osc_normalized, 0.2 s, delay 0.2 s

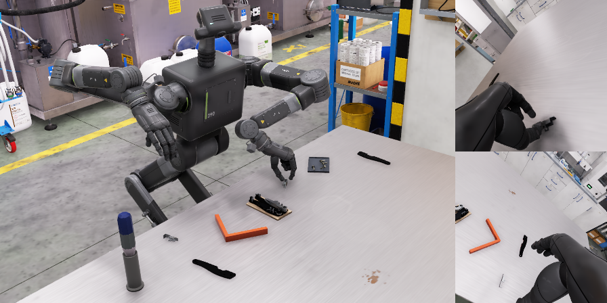R 323 -445 282, 0 0 -100, 100 0 0, 96, tips 15 -12 123, 21 106 124, 4 106 125, -13 107 122, -28 104 102. L 417 7 28, 13 10 -99, -77 -61 -16, 6, tips 15 -31 124, 15 -61 125, 6 -44 74, -9 -40 66, -21 -39 60. Base. Camera 1520 -1324 973, -65 62 -44, 71 70 -5

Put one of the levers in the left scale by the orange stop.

[0.000, 0.000, 0.000, 0.000, 0.000, 0.000, -1.00, 0.000, 0.000, 0.000, 0.000, 0.000, 0.000, 0.000, 0.000, 0.000, 0.000, 0.000, 0.000, 0.000, 0.000, 0.000, -0.006, 0.000, -0.021, 0.000, 0.000, 0.000, 0.88, 0.000, 0.000, 0.000, 0.000, 0.000, 0.000, 0.000, 0.000, 0.000, 0.000, 0.000, 0.000, 0.000, 0.000, 0.000, 0.000, 0.000, 0.000]
